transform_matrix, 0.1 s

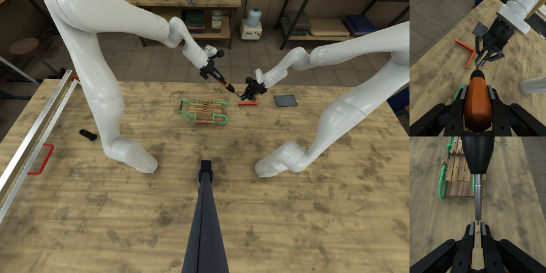R 478 -224 129, 0 57 -82, 100 0 0, 10. L 479 -70 252, -2 -69 -72, -84 -38 39, 33. Camera -101 2 803, 41 1 -91, 3 -100 0
right matrix: 0.002 1.000 -0.002 0.478 0.824 0.000 0.567 -0.224 0.567 -0.003 -0.824 0.129; gripper: 0.010
left matrix: 0.542 -0.840 -0.021 0.479 -0.616 -0.379 -0.691 -0.070 0.572 0.387 -0.723 0.252; gripper: 0.033

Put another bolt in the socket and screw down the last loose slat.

right matrix: 0.002 1.000 -0.002 0.478 0.823 0.000 0.568 -0.229 0.568 -0.003 -0.823 0.124
left matrix: 0.542 -0.840 -0.028 0.477 -0.628 -0.382 -0.678 -0.062 0.559 0.385 -0.734 0.263; gripper: 0.023
